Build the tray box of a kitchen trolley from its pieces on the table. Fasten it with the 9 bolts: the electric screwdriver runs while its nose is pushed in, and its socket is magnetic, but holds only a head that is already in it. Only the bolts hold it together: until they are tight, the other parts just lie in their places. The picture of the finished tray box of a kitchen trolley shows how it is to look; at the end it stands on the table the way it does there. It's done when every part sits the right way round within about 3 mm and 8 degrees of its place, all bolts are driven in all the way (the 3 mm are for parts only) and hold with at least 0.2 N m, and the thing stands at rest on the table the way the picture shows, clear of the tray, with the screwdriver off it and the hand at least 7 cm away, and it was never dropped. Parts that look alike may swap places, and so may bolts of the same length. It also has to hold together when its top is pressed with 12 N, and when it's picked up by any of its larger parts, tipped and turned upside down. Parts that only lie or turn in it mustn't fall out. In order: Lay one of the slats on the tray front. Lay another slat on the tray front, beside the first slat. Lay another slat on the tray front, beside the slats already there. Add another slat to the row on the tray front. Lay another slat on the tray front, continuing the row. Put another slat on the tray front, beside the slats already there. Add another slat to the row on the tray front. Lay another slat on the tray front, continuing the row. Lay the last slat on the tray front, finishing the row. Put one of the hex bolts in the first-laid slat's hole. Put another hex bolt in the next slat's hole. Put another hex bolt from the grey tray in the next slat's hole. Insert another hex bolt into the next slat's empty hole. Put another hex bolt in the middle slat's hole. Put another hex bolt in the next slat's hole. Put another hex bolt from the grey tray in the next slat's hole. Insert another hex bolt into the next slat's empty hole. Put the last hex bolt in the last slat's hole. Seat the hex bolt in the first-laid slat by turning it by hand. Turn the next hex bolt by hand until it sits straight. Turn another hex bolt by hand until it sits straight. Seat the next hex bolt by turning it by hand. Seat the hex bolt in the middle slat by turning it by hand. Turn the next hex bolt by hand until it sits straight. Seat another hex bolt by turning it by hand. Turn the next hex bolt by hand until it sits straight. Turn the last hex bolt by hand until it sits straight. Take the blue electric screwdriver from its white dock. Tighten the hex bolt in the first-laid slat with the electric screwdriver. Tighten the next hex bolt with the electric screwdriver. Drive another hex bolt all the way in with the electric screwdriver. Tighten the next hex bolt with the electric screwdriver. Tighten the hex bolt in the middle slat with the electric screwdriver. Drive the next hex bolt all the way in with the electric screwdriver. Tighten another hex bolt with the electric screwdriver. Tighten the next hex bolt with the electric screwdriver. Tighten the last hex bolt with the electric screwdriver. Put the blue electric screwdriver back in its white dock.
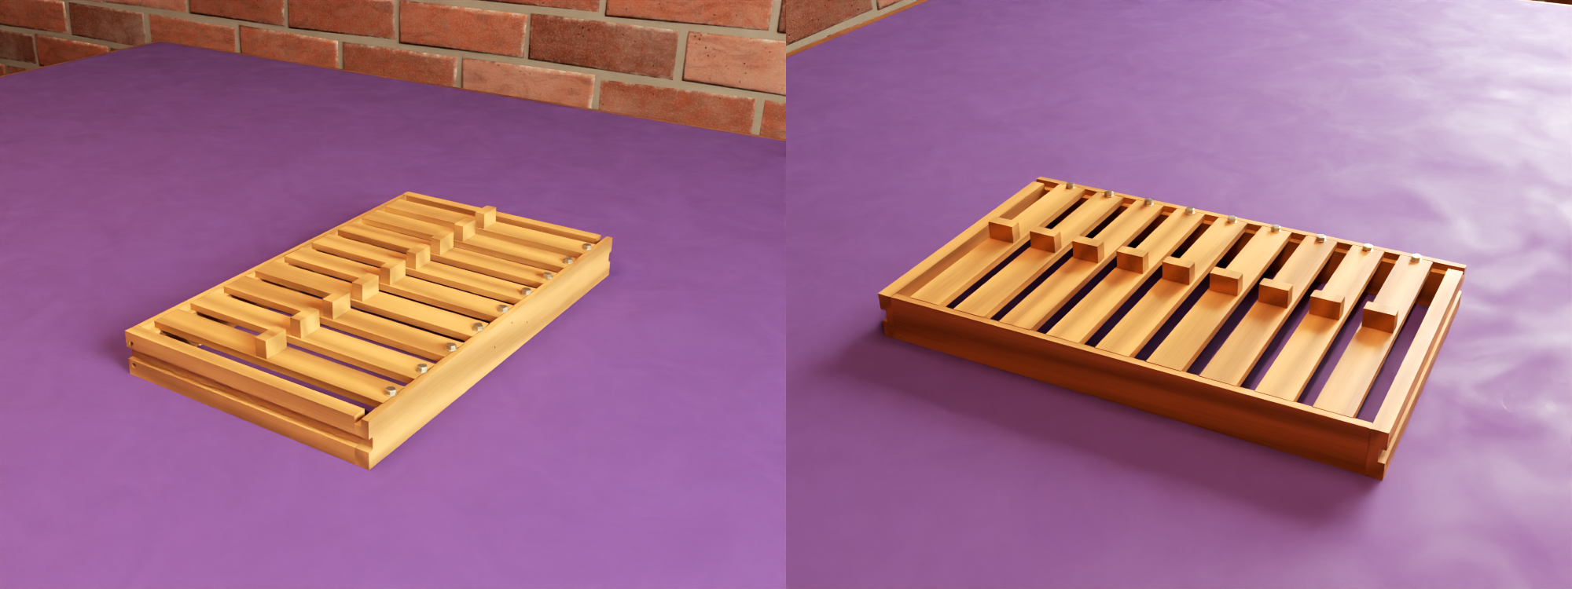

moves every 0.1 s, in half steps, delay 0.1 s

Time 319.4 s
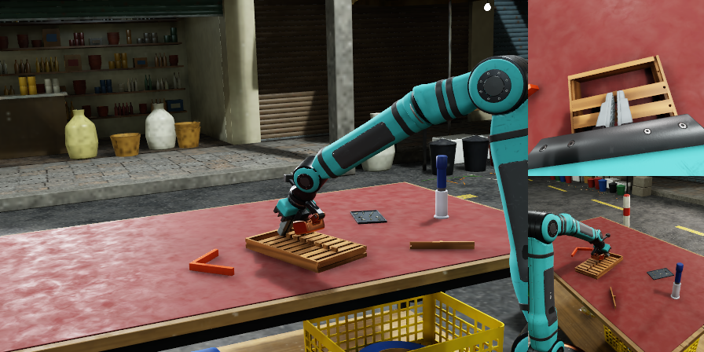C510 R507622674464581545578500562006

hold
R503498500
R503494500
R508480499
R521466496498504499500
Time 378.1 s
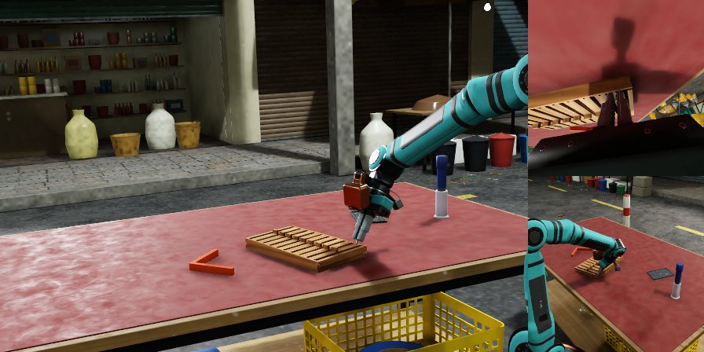C510 R558621645457584466562500421006

R501504498
R501504498
R501504498
hold
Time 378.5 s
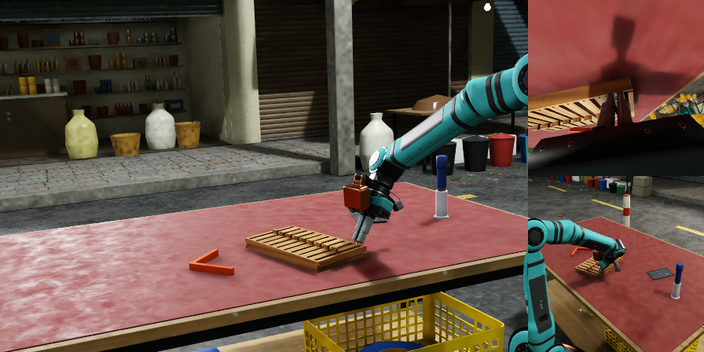C510 R558622645457584466562500421006

hold
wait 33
R500498497500500500514
R500498497500500500506
hold
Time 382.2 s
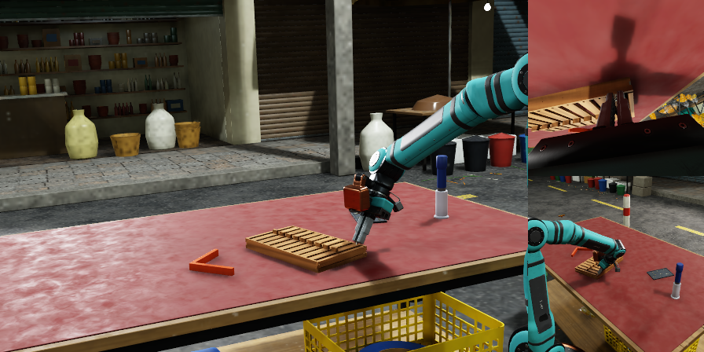C510 R558623645457584466562500421015

hold
R503496500
R503486502
R506474512500498500500
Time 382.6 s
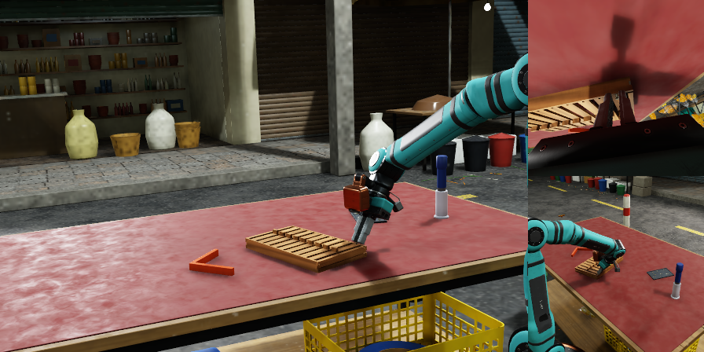C510 R558623645457584466562500421012

R512470537499494502500
R519474566498492503500
R526486595495488503500
R529496610493486505500
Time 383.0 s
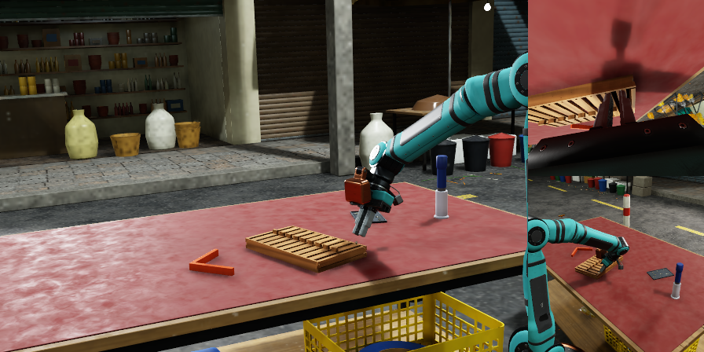C510 R560618651457583464564500423012

R531502617495484506500
R531504617495484506500
R533504619494484506500
R532506620494484506500
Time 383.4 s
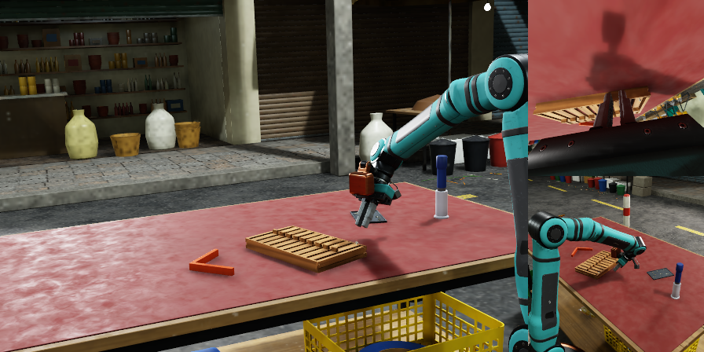C510 R565618671458580458571500429012

R532506621494484506500
R534504621494484505500
R535504620494484505500
R535504622494484505500
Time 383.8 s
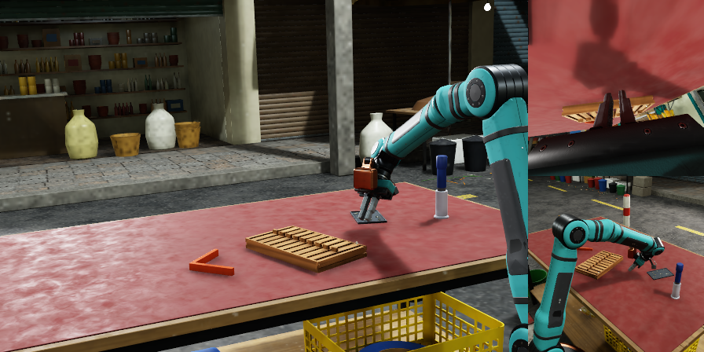C510 R571619693460577450577500437012

R535506620494484502500
R533504620494484502500
R531504618493486505500
R528506616493486504500
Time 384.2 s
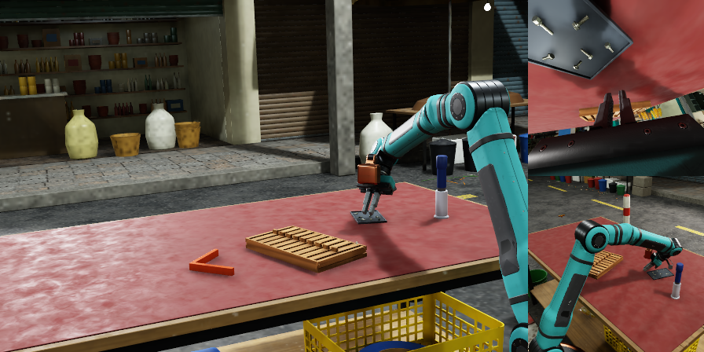C510 R577620716463574443583499445012

R526510606493486504500
R525514592495486503500
R518520564
R509526534498496501500
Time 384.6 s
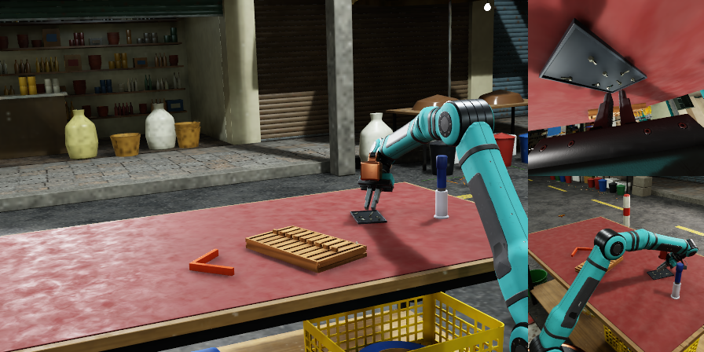C510 R583622736466570437588500453012

R503520510
hold
hold
hold
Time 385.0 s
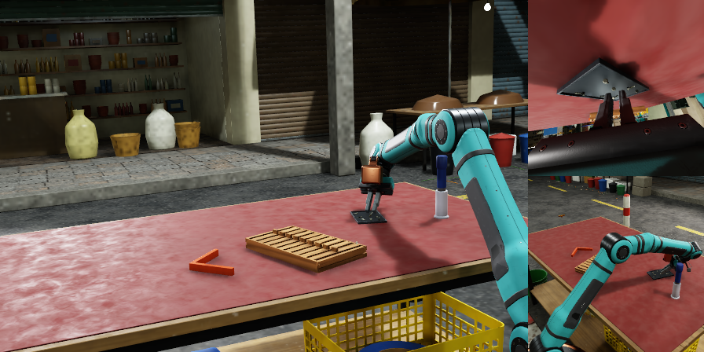C510 R584627740467569436589500454012

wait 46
R499498498
R496502497
R496504497
R496506497
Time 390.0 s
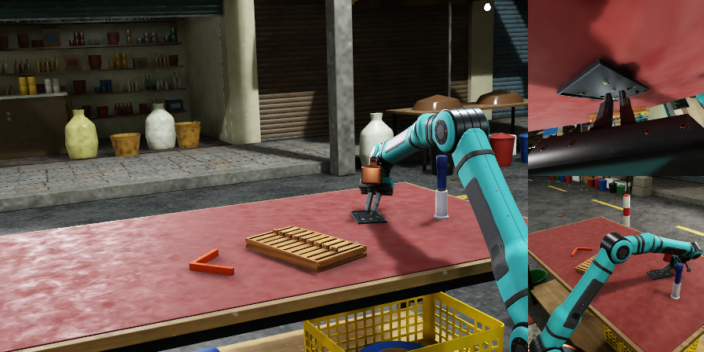C510 R584627740467569436589500454012

R499506498
R499506498
R501504497
R501502497
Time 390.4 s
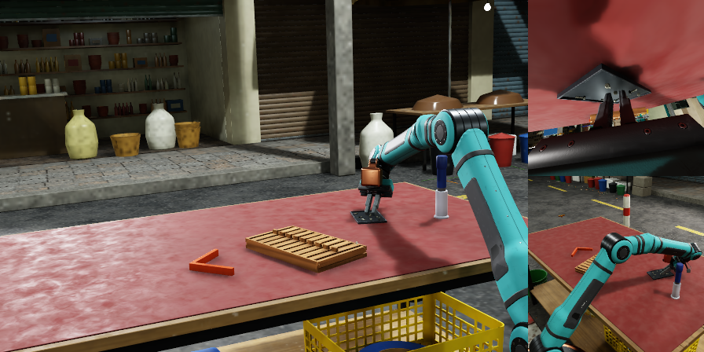C510 R583629741467569436589500454012

R501502497
R499504498
R499498498
hold
hold
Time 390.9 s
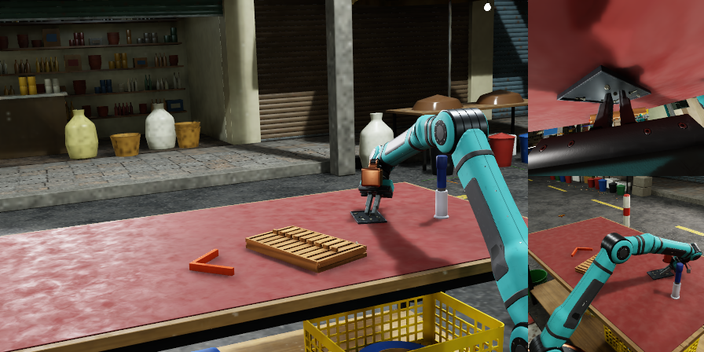C510 R584629741467569436589500454012

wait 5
R498498496500500500494
hold
hold
hold
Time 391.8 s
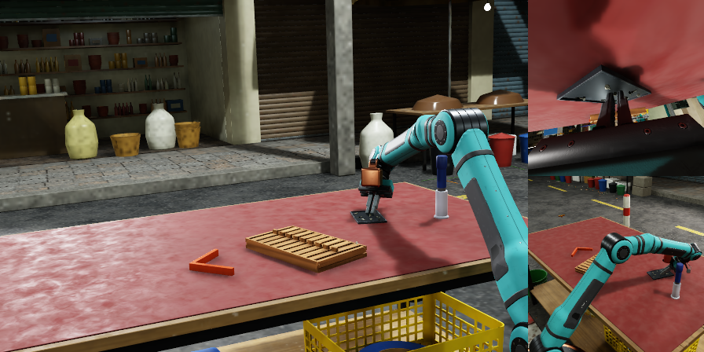C510 R583629740467569436589500454006

hold
R501498497502500499497
R501498497502500499504
hold
R499498498
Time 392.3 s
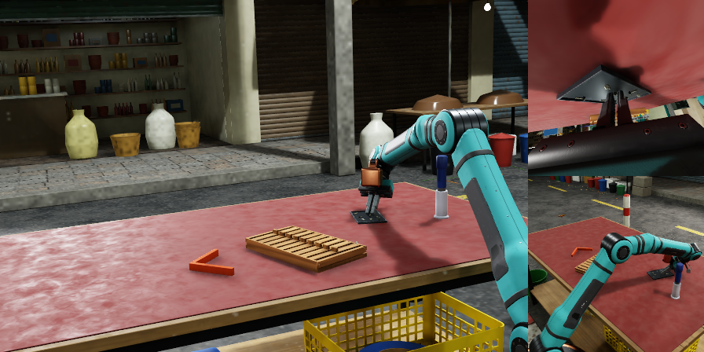C510 R584629740467569436589500454006

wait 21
R498486496
R499472494502504499500
R494462480507518496500
R490462463513538491500
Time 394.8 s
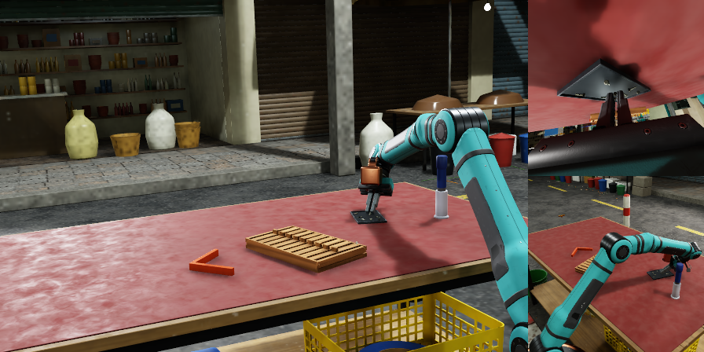C510 R583626740467570437588500453006

R483470448518558488500
R479480438522570483500
R478488433521576478500
R476490431520578475500
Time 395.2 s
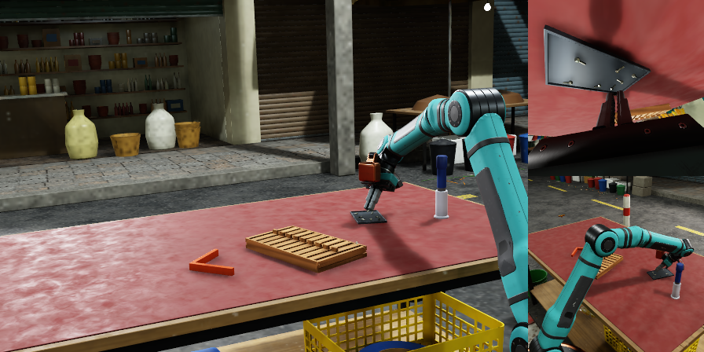C510 R580622731455579458567499425006

R478490431517578472500
R476492432514578473500
R476492432510578472500
R477492432507578471500
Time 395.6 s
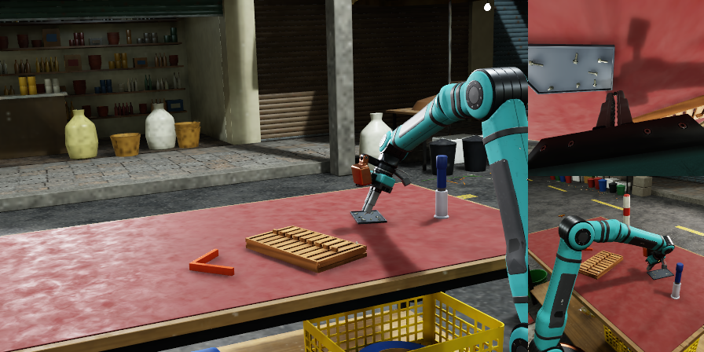C510 R576621719456589488523499403006

R478490431501578470500
R478490431498578470500
R477490429494578470500
R476490431490578471500
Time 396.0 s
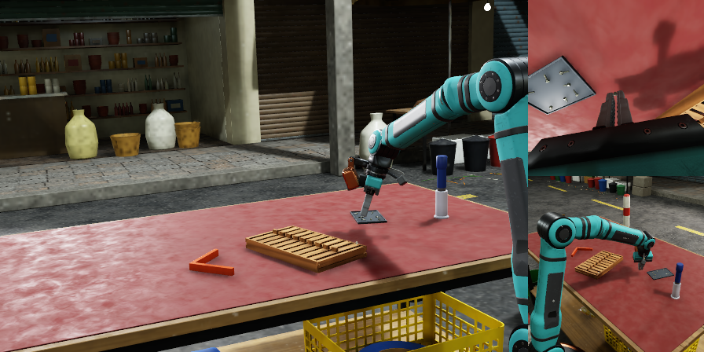C510 R572620707473596506475499403006

R478490431487578473500
R477490431485578476500
R478492431482578478500
R478492431478578479500
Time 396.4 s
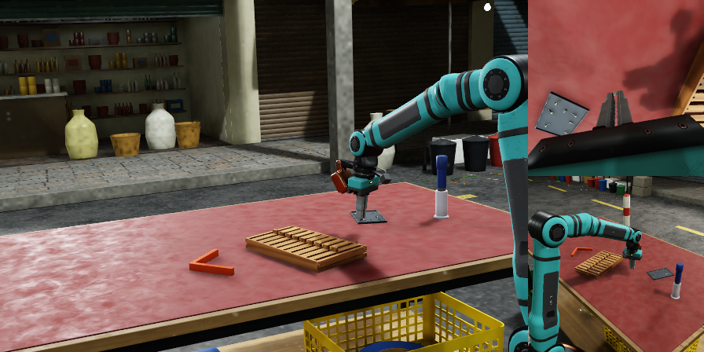C510 R568619696491599507437499422006

R478492431474578483500
R478492430472578487500
R480492431471578490500
R478492430468578493500
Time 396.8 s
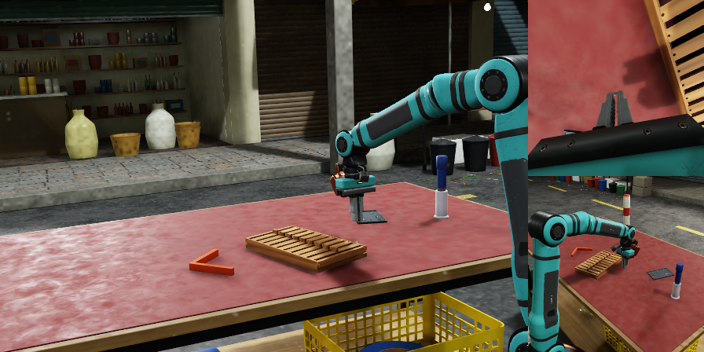C510 R564618682503600492406500466006

R479492429468578497500
R479492430467578501500
R479490429470578507500
R478490430471578510500
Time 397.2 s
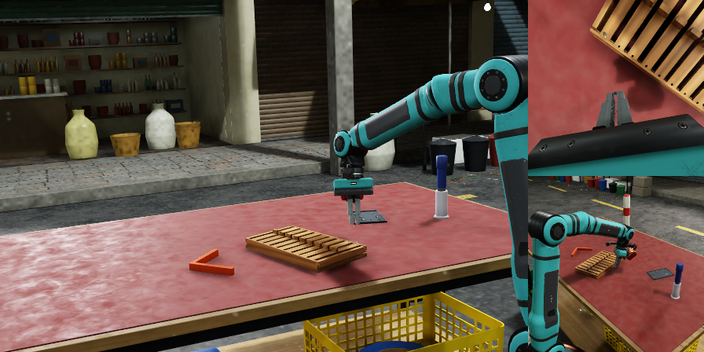C510 R560617670496596473401500514006

R477492429470578514500
R476494430472578516500
R479498437476574518500
R481502444480566517500
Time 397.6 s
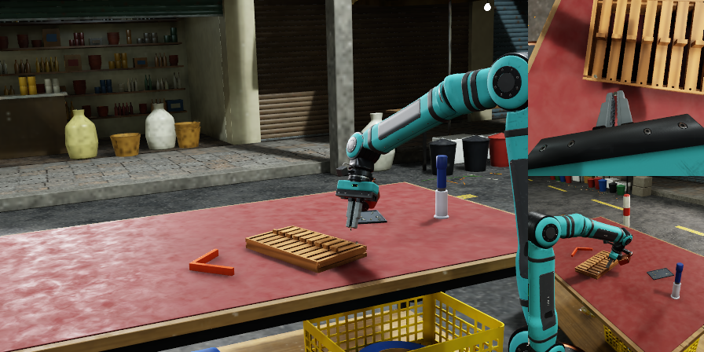C510 R555616657474589463419500559006

R487512459486548514500
R493524476493528510500
R498524490
hold
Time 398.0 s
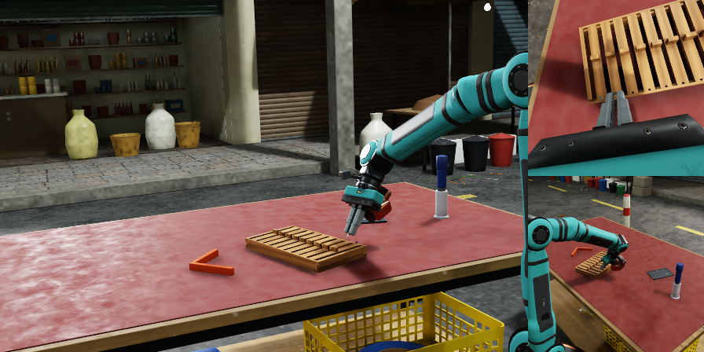C510 R553619651457584466438500578006

hold
hold
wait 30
R502500501
R502504501
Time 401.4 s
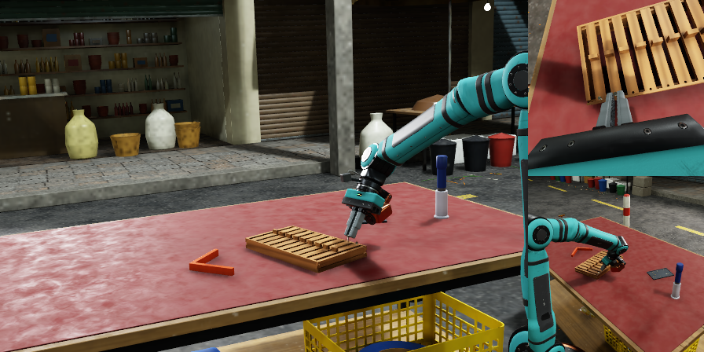C510 R553620651457584466438500579006

R503506502
R503506500
R501504498
R501504498
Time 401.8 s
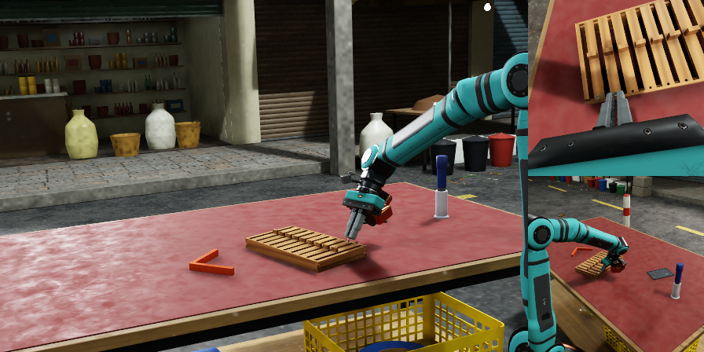C510 R554621651457584466438500579006

R501504498
R501504498
R501504498
hold
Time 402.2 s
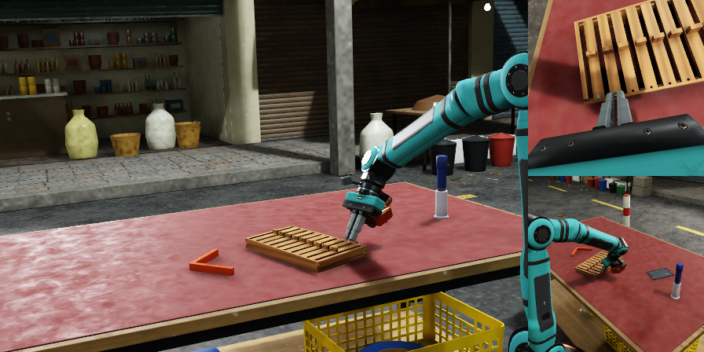C510 R554623651457584466438500579006

hold
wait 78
R501498498500500500514
R501498498500500500506
hold
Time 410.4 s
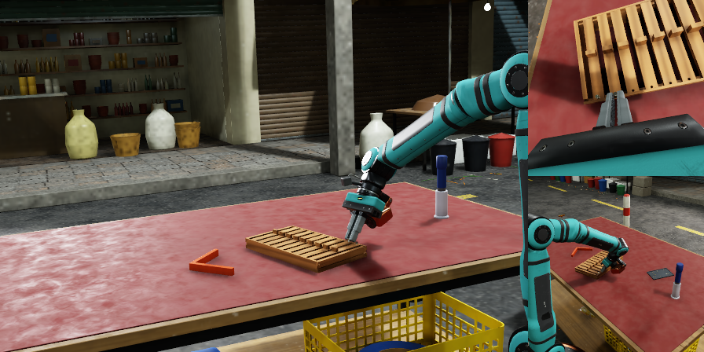C510 R554623651457584466438500579015

hold
R500492500
R502478501501502498500
R506470515505506494500
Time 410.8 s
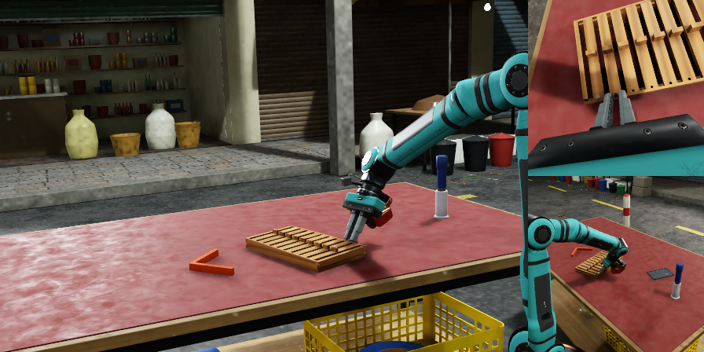C510 R554623651457584466438500579012

R517470536512514484500
R527480563518522473500
R538490587523530462500
R543498604526536455500
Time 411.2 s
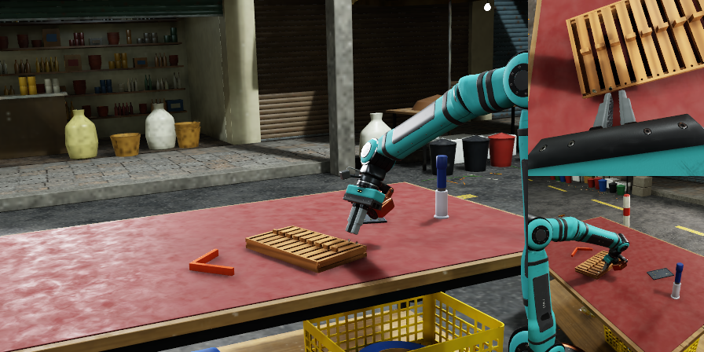C510 R556618657462589474444500583012

R546502612526540450500
R548504614525540448500
R547504614523540444500
R549504613517540442500
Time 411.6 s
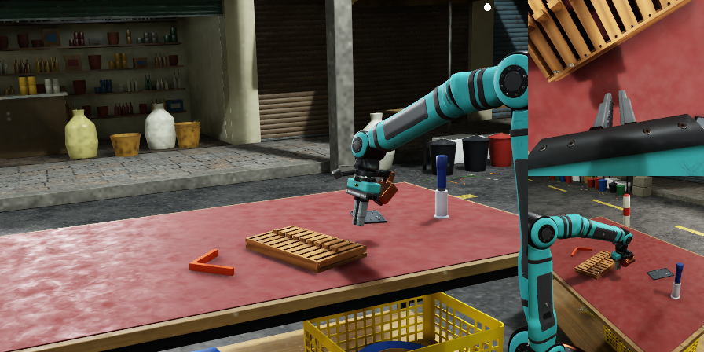C510 R564619676486599494465501594012

R549504613514540442500
R551504613510540441500
R551504613506540440500
R550502612503540440500
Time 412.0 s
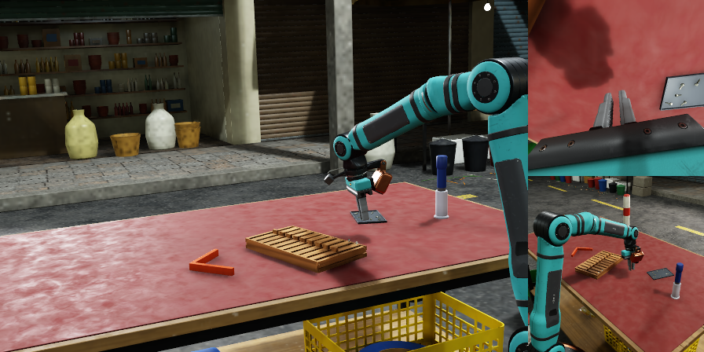C510 R573620696521598501489501599012

R550504613499540440500
R550504611497540440500
R550506609494540442500
R546508601491536447500
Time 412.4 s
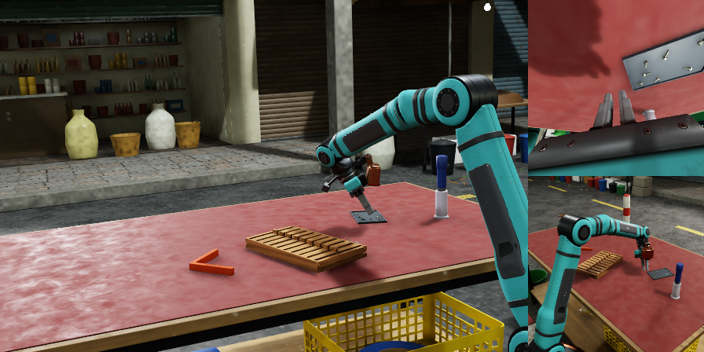C510 R581621716553584492514501599012

R542512587489532453500
R531516564489524466500
R518524538493514479500
R510522516496506489500
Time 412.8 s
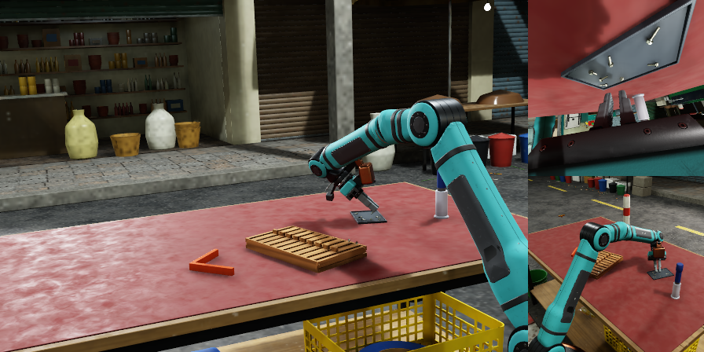C510 R588623733571565475534500594012

R503514503
hold
hold
hold
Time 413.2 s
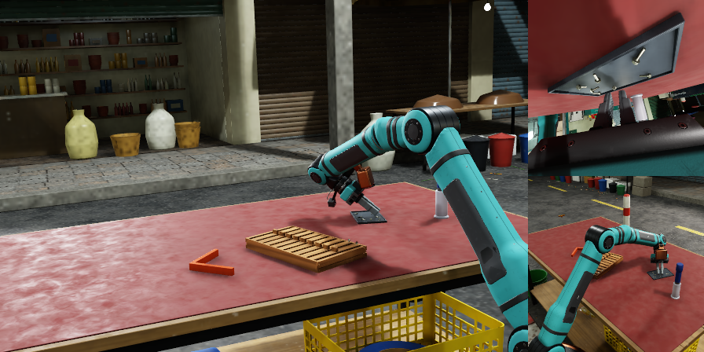C510 R589626735574561471536500593012

R500498500
hold
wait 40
R501500497
R500504496
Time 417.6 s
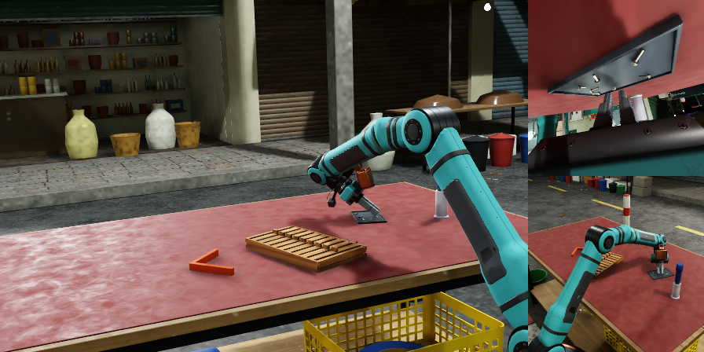C510 R589626735574561472536500593012

R500506496
R499508498
R499506498
R499506498
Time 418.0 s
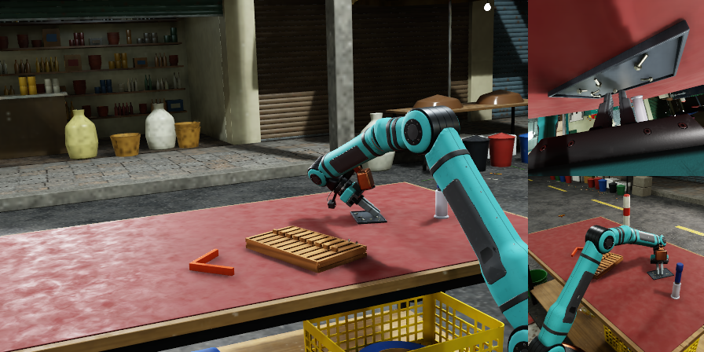C510 R589628735574561472536500593012

R501504497
R501504497
R501504497
R499498498
hold
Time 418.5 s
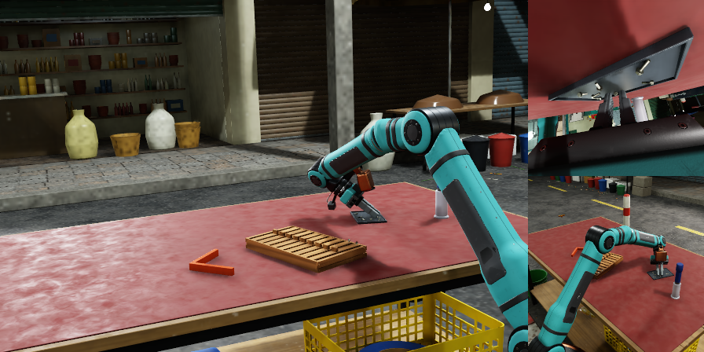C510 R589629735574561472536500593012

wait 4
R502498499
hold
R502498499500500500494
R501498497
hold
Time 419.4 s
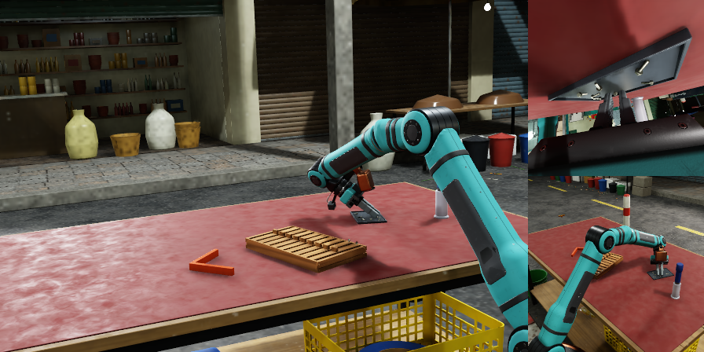C510 R589629735574561472536500593006

hold
R501498497501500502497
R501498497501500502504
hold
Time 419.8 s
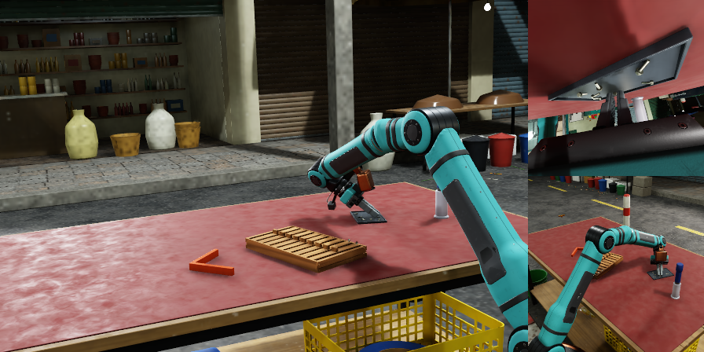C510 R589629735574561472536500593006

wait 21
R499486496
R497472493501498502500
R486462475504490511500
R474462450509480524500
